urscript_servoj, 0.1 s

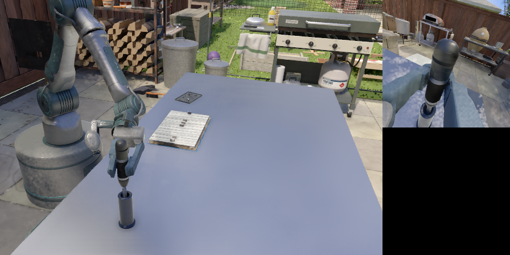R joints 24 20 123 -114 55 -35, 496 -407 199, 26 -93 -26, -96 -27 0, 27. Torso joints 6. Base. Camera 846 -1002 668, -22 86 -45, 96 27 4
servoj([0.4140, 0.3534, 2.1399, -1.9895, 0.9530, -0.6115])
rq_move(180)
set_torso([0.006])
set_base([0.000, 0.000, 0.0000])

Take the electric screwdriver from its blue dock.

servoj([0.4163, 0.2696, 2.1089, -1.9135, 0.9080, -0.7406])
rq_move(255)
set_base([0.000, 0.000, 0.0001])
